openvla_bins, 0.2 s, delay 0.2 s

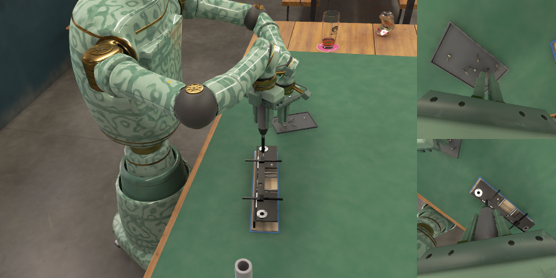R 159 -52 1142, 8 78 62, 69 40 -60, 33. L 263 -70 1388, 8 78 62, -82 40 -40, 9. Base. Camera 856, -9 -78 -62

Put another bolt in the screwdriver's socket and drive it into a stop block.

128 131 130 128 128 128 2 128 128 128 128 128 128 22 128 128 128
